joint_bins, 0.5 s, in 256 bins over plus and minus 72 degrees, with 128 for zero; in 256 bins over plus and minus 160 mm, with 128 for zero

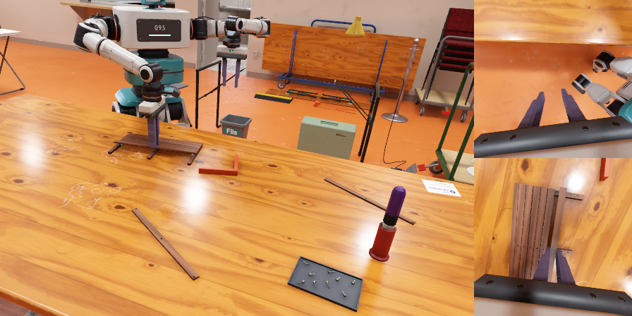R joints 92 20 -111 57 -77 74 -16, 596 -182 41, 0 0 -100, 77 -64 0, 15. L joints 99 61 -89 122 -81 96 22, 374 251 178, 0 0 -100, -64 -77 0, 44. Torso joints 312. Base. Camera 1730 -525 570, -76 47 -44, 50 86 7

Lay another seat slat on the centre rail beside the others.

128 129 127 131 127 126 131 0 128 128 128 128 128 128 128 88 128 128 128 128
